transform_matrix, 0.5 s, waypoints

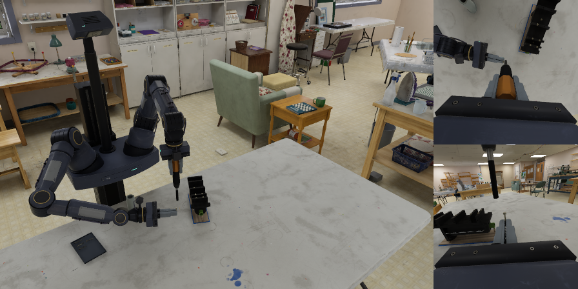R 581 68 126, 43 90 -6, 90 -43 0, 2. L 579 90 336, -1 0 -100, 28 96 -1, 28. Base. Camera 1550 -424 1081, -70 52 -50, 59 81 1
right matrix: 0.028 0.904 0.426 0.581 0.052 -0.427 0.903 0.068 0.998 -0.003 -0.059 0.126; gripper: 0.002
left matrix: -0.959 0.284 -0.011 0.579 0.284 0.959 -0.002 0.090 0.010 -0.005 -1.000 0.336; gripper: 0.028
base: 0.000 0.000 0.000

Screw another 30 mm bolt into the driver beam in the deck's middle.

right matrix: 0.026 0.904 0.427 0.580 0.052 -0.427 0.903 0.069 0.998 -0.002 -0.059 0.126; gripper: 0.000
left matrix: -0.904 0.427 -0.004 0.588 0.427 0.904 0.003 0.079 0.005 0.001 -1.000 0.318; gripper: 0.000
